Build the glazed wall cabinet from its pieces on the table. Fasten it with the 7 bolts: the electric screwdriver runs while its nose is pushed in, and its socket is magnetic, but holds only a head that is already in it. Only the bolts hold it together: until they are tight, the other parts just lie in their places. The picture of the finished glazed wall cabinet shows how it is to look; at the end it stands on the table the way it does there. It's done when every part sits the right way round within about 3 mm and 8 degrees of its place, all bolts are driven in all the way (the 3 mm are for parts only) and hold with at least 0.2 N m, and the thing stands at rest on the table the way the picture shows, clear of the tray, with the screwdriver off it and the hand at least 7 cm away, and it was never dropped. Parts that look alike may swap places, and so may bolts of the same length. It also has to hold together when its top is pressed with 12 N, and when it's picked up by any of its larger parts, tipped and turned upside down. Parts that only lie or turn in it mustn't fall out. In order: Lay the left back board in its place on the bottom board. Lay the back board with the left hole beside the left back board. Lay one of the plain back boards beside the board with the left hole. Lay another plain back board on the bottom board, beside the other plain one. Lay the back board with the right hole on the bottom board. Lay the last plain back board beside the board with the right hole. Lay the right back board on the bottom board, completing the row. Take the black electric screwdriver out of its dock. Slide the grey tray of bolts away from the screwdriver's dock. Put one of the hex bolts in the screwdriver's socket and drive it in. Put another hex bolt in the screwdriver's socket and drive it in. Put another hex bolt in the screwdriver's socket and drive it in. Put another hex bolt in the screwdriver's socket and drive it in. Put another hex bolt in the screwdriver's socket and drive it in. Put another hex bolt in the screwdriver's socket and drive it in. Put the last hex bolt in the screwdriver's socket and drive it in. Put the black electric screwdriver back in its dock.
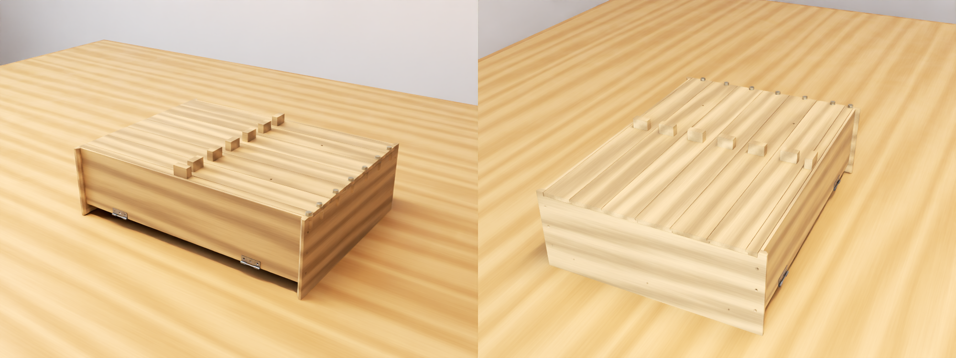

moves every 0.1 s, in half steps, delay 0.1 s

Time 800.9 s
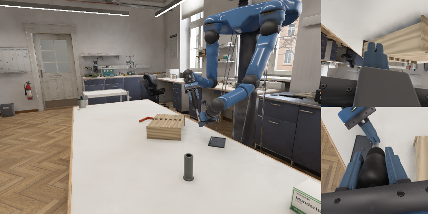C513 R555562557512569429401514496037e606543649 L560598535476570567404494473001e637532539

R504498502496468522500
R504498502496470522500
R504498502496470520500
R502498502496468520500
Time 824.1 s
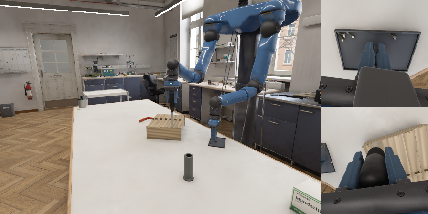C513 R515561538495598481406502534037e568527607 L581619529501600501552499586008e653541556

hold
R498500500
R498502500
R500504502
R500506502
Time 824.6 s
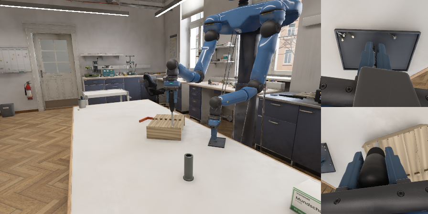C513 R515561538495598481406502534037e568527607 L581619529501600501552499586008e653541557

hold
R498506500
hold
hold
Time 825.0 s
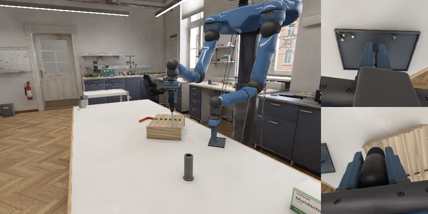C513 R515561539495598481406502534037e568527607 L581619529501600501552499586008e653541556

hold
hold
hold
hold
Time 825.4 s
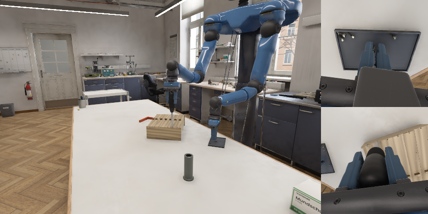C513 R514562539495598481406502534037e568527607 L581619529501600501552499586008e653541556

hold
R502494502
R504490502
R504488502
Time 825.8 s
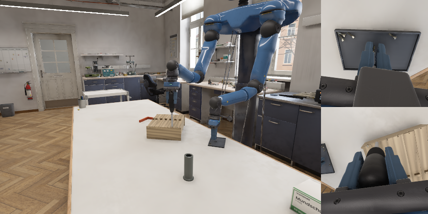C513 R515562539495598481406502534037e568527608 L581619529501600501552499586008e653541556

R504486504
R505488509
hold
hold
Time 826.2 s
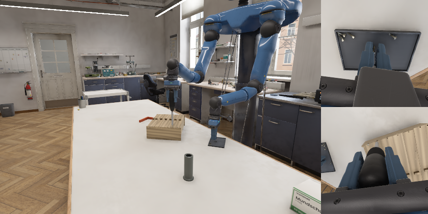C513 R515560540495598481406502534037e569528608 L581619529501600501552499586008e653541556

hold
hold
hold
hold
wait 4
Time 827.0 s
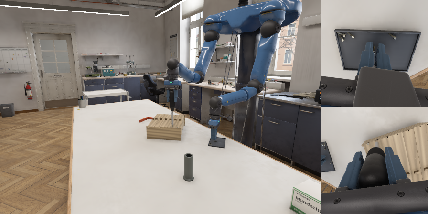C513 R515560540495598481406502534037e569527608 L581619529501600501552499586008e653541556

hold
hold
hold
hold
hold
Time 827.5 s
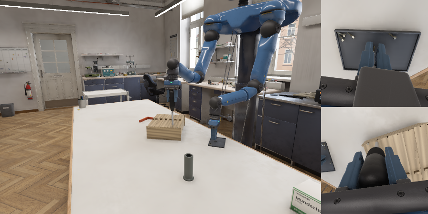C513 R515560540495598481406502534037e569527608 L581619529501600501552499586008e653541556

hold
hold
hold
hold
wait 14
